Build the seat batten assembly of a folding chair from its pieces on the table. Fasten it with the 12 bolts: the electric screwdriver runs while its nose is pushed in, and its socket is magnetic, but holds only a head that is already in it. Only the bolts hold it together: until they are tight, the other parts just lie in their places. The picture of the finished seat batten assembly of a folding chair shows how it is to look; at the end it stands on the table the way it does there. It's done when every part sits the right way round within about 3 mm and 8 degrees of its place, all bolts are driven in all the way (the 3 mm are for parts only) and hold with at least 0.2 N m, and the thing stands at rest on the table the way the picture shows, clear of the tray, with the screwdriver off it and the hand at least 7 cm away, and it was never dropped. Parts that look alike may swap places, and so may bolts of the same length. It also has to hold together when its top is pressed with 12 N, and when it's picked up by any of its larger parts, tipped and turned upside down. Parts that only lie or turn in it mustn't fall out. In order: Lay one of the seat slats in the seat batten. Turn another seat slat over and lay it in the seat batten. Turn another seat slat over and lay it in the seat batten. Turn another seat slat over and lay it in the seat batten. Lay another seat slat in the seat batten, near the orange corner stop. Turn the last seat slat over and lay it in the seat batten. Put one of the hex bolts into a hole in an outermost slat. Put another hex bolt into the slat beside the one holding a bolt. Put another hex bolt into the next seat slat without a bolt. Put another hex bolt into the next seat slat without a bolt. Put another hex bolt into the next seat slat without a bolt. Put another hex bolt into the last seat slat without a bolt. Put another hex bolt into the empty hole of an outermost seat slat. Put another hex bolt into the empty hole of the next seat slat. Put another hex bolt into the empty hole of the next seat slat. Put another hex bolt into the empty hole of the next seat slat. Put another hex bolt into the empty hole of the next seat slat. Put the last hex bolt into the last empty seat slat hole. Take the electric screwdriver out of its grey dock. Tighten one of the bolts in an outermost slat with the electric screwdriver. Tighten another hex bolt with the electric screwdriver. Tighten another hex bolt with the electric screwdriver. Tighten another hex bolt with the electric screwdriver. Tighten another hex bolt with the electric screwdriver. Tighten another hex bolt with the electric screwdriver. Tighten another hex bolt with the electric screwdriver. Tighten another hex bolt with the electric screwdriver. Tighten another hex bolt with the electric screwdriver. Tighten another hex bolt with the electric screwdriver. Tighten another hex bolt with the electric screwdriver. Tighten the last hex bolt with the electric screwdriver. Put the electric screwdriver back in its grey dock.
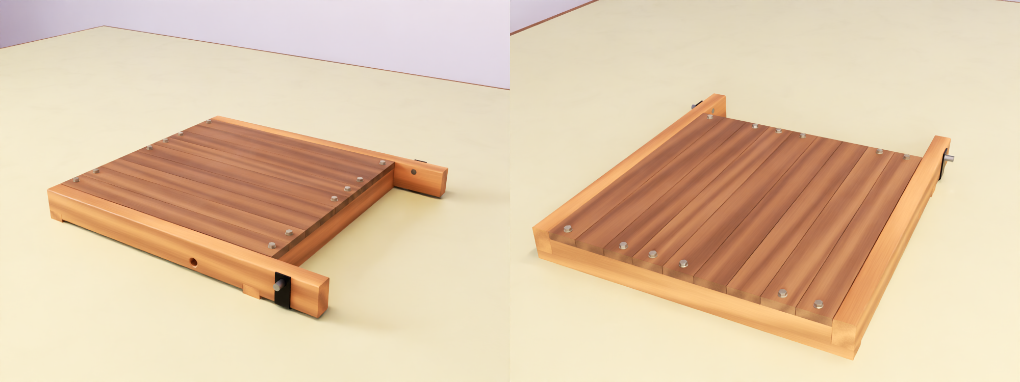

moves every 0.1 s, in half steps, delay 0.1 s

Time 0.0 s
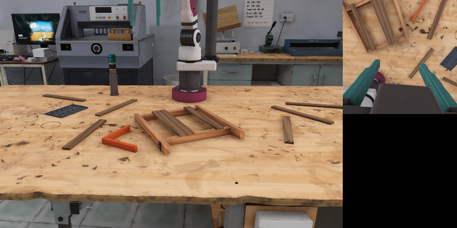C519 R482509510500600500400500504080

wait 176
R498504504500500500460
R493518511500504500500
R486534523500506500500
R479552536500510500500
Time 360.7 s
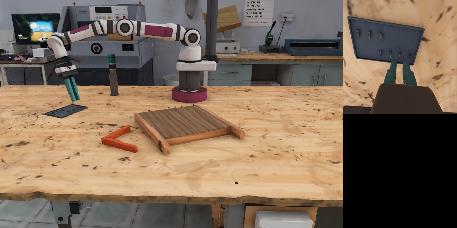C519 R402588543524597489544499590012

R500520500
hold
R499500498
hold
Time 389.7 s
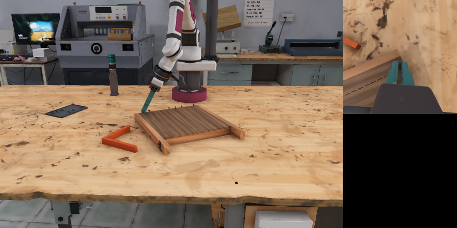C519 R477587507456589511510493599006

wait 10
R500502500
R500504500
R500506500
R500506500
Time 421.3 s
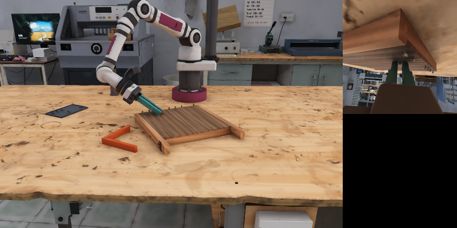C519 R494588504581557487517499599008

hold
hold
hold
hold
hold
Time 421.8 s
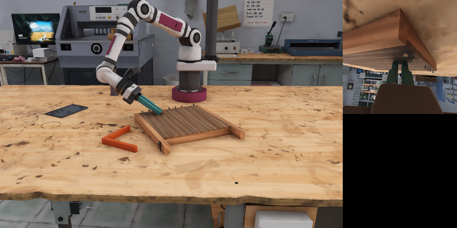C519 R494588504581557487517499599006

hold
hold
hold
hold
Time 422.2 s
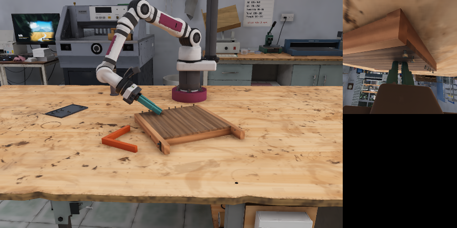C519 R494588504581557487517499599006

hold
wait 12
R500496500
R500478500
R505460497500500504500
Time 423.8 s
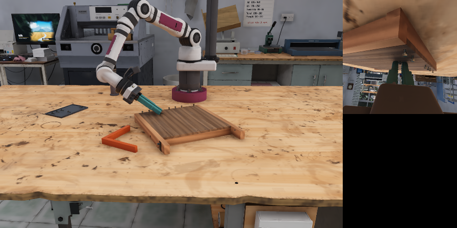C519 R494587504581557487517499599006

R523452488503500517500
R540456478505500527500
R549474473506500534500
R554490473508500537500
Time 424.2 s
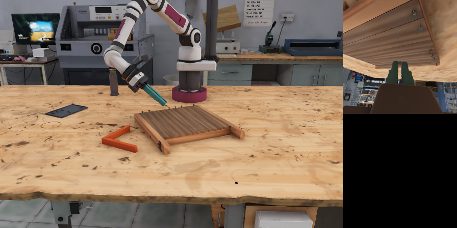C519 R500578501572568488517499599006

R557498471508500537500
R557500471507498538500
R554500470507498538500
R554498470507500538500
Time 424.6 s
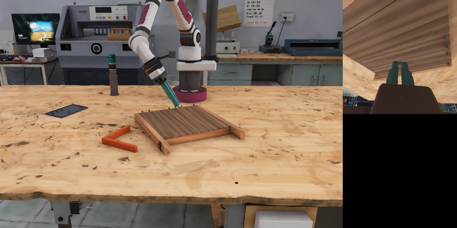C519 R512578495550586493516499599006

R555498472507500538500
R555500472507500538500
R554500470505500536500
R554500470505500536500
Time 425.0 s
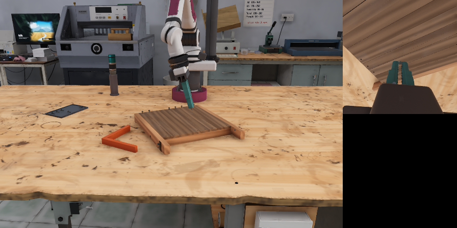C519 R523578489523597498516498599006

R557500471507500538500
R557500471507502538500
R555500472505502536500
R554502470505500536500
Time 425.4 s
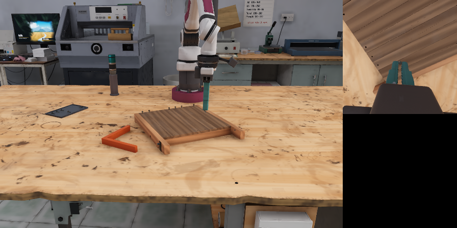C519 R535577482496600503517497599006

R554502470507498538500
R555504472507500538500
R554510473505500536500
R546520475505500532500
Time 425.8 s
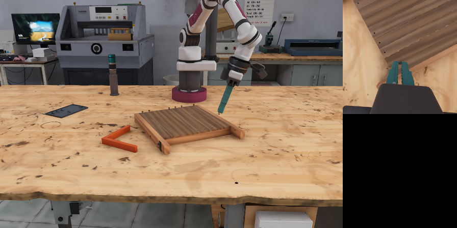C519 R547578476468594508518497598006

R527532484502498520500
R512536493500498507500
R503524498
hold
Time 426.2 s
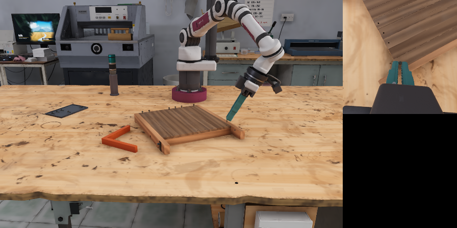C519 R552583473456589510517498598006

hold
R500500500500500500500
hold
hold
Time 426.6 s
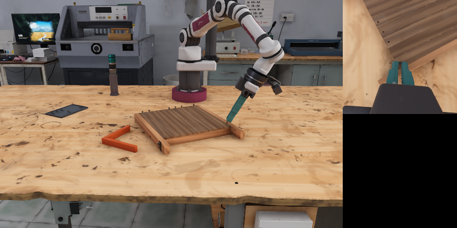C519 R552584473456589510517498598006

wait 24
R500504500
R500506500
R500508500
R498506501
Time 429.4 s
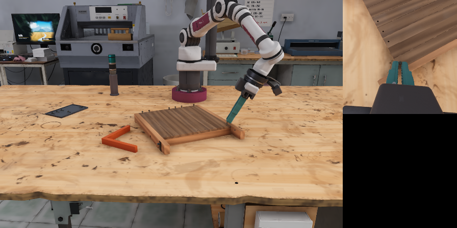C519 R552585473456589510517498598006

R498504501
R498502501
R497502499
R497502499
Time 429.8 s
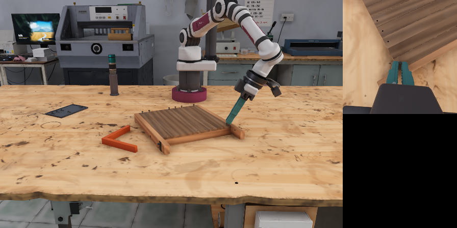C519 R552586474456589510517498598006

R497504499
R498504501
hold
R498504501
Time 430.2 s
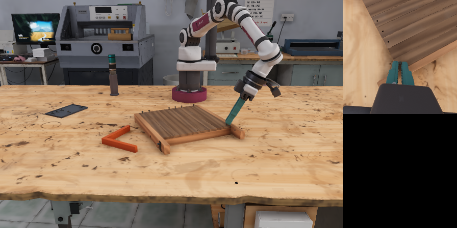C519 R551586474456589510517498598006

hold
hold
hold
hold
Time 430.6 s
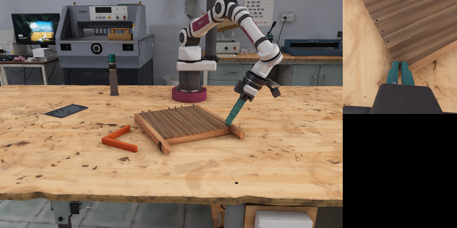C519 R551586474456590510517498598006

hold
hold
hold
hold
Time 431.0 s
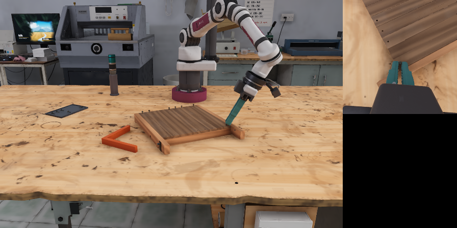C519 R551586474457590510517498598006

hold
hold
hold
R500502500
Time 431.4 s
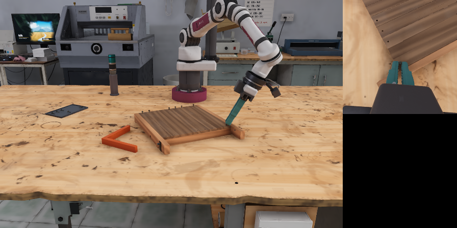C519 R551586474457590510517498598006

R500504500
R500506500
R500508500
R500506500
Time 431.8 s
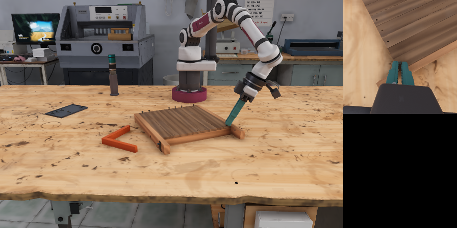C519 R551587474456589510517498598006

R500504500
hold
hold
hold
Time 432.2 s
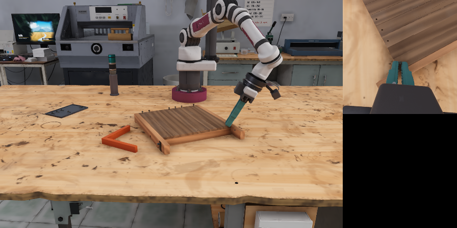C519 R551588474456589510517498598006

hold
hold
hold
hold
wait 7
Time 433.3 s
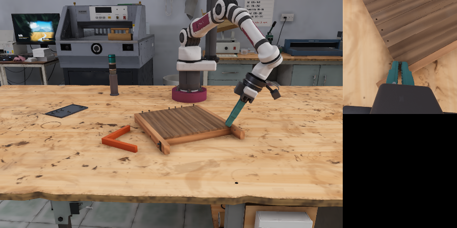C519 R551588474456589510517498598006

hold
hold
hold
hold
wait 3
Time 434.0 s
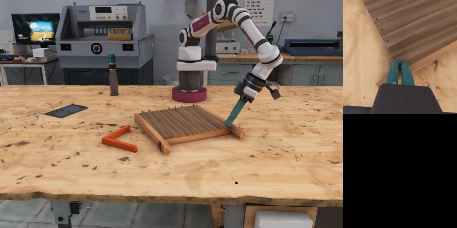C519 R551588474456589510517498598006

hold
hold
hold
hold
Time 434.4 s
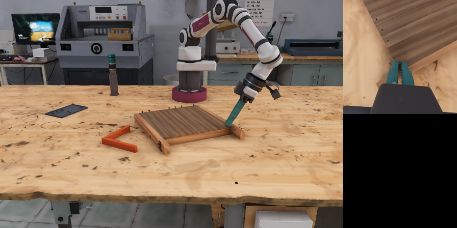C519 R551588474456589510517498598006

hold
hold
hold
hold
hold
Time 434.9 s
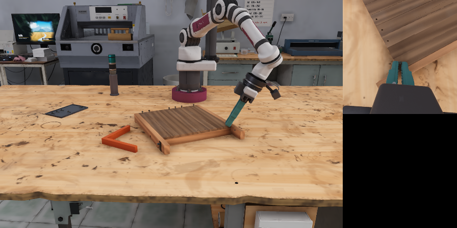C519 R551588474456589510517498598006

hold
hold
hold
hold
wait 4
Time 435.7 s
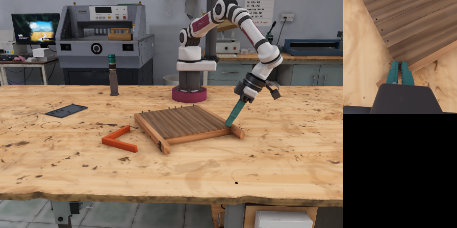C519 R551588474456589510517498598006

hold
hold
hold
hold
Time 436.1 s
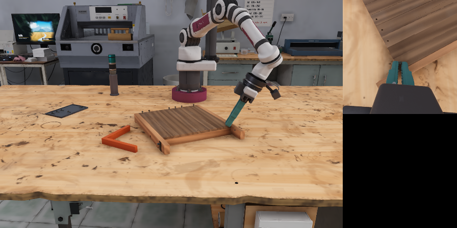C519 R551588474456589510517498598006

hold
hold
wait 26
R500502500500500500506
R500500500
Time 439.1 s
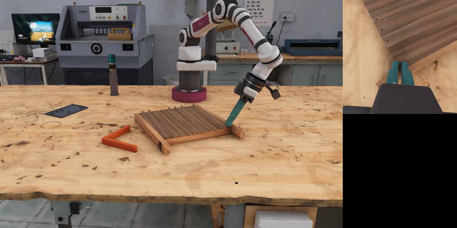C519 R551588474456589510517498598006

R498492501
R497472502
R483462506501502497500
R449472519500504496500
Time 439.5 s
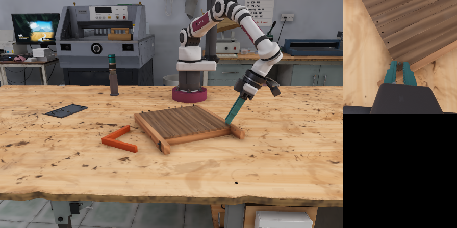C519 R551584474457590510517498598012

R420486529499508494500
R405494536498510492500
R400498539498510492500
R398500540499508494500
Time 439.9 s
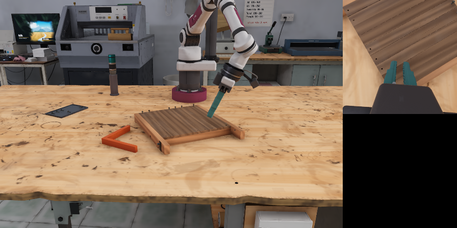C519 R534581480462592510522498597012

R398500540500508493500
R398500540500510493500
R398500540499510494500
R400500539497510495500
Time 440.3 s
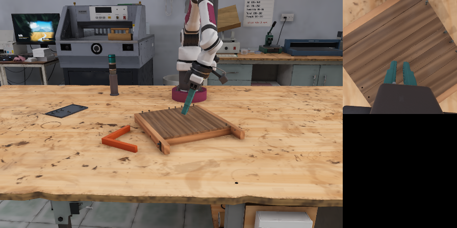C519 R513582488469594511528498596012

R398500540499510494500
R397500538499510494500
R397500538497508495500
R399500537497508495500
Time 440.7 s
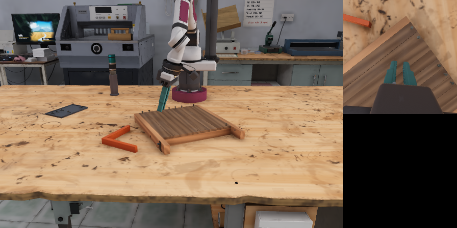C519 R492582496475596511535498594012

R398502540499508494500
R397500538497510495500
R397500538497510495500
R397500538497508495500
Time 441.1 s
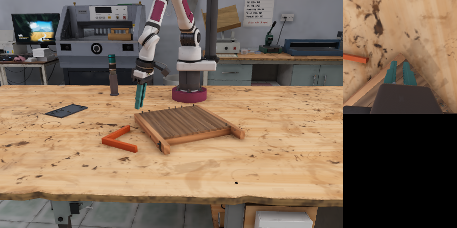C519 R471582504482598510541498591012

R398502540497508495500
R398500540497510495500
R395500539497510495500
R395500539497508495500
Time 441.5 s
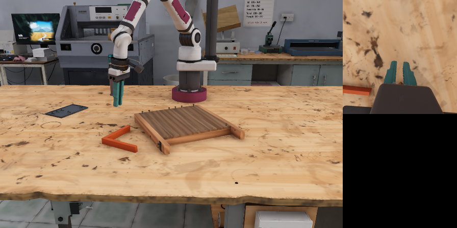C519 R450582513488599508547498588012

R397500538495508496500
R397502538495508496500
R397502538495508496500
R397502538495510496500
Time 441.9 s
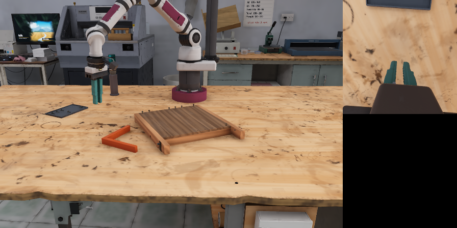C519 R429582521494600505552499585012

R395500539495510496500
R395502539495508496500
R402508538495508496500
R415526533496508498500
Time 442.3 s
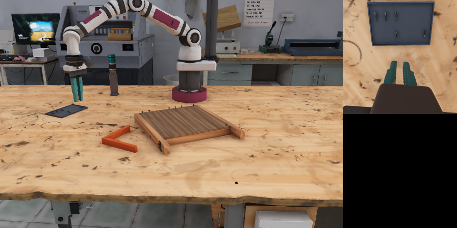C519 R408583529499600502557499582012

R436540525496506498500
R465544512
R486536504
R497522499
